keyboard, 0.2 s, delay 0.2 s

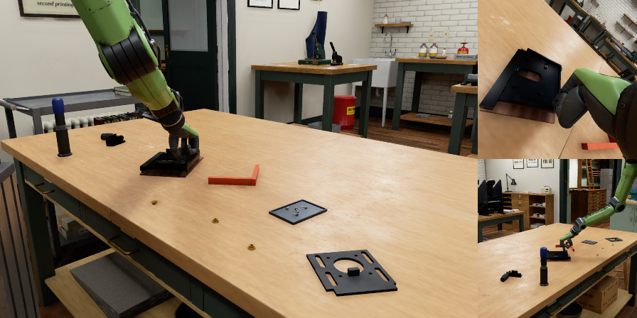R -168 351 1136, 0 100 0, 44 0 90, 0, tips 21 44 80, 18 47 124, 6 44 74, -10 40 66. Base. Camera 389, 0 29 96, 100 1 0

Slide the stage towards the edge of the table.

> a2 s4 q1
